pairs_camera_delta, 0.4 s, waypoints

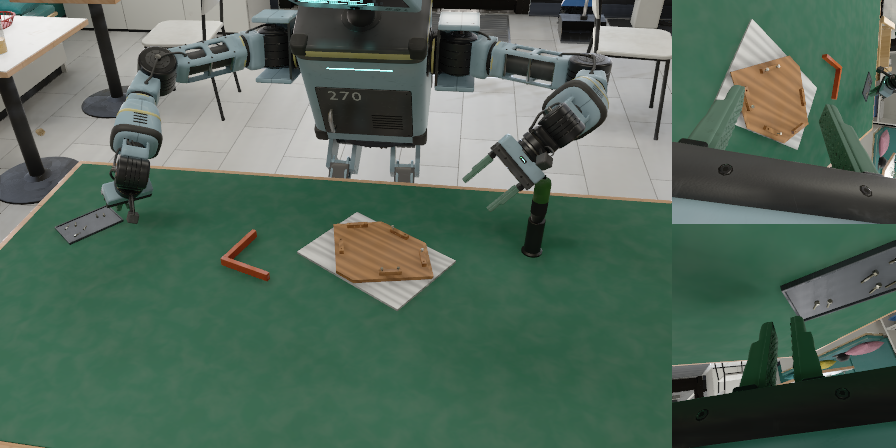R -545 -49 1699, -38 33 86, -83 28 -47, 14. L 303 -67 1388, -74 63 22, -66 -75 -7, 69. Base. Camera 1752, -4 -81 -59

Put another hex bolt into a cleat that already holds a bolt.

R: position x=-58 y=+5 z=+26 rotation rx=+8.5 ry=-2.8 rz=-1.4 grip=-1 | L: position x=+0 y=-1 z=+0 rotation rx=+0.0 ry=+0.0 rz=+0.0 | base forward=+0 left=+0 turn_left=+0.0
